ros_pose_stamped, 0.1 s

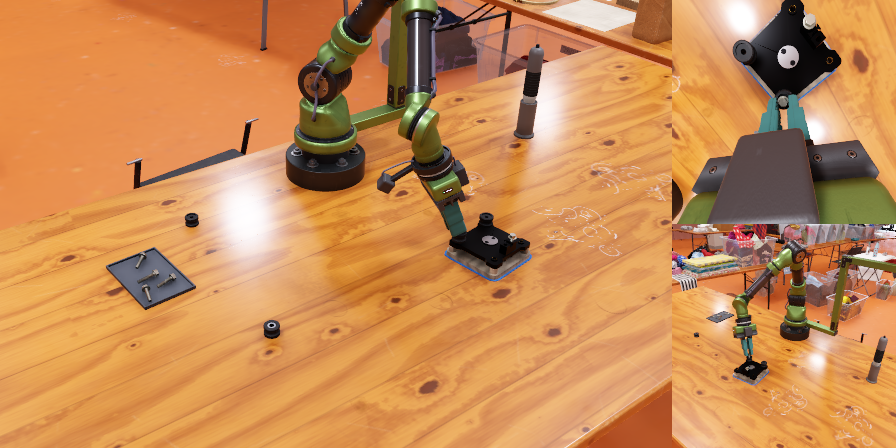R 385 9 66, 16 34 -93, 92 -39 2, 14. Camera 1199 -852 815, -68 50 -54, 59 81 1
pose: {position: {x: 0.3852, y: 0.0094, z: 0.0662}, orientation: {x: -0.817, y: -0.545, z: -0.162, w: 0.098}}
gripper: {position: 0.0135}

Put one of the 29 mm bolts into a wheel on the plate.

pose: {position: {x: 0.3852, y: 0.0096, z: 0.0642}, orientation: {x: -0.816, y: -0.546, z: -0.162, w: 0.097}}
gripper: {position: 0.0000}
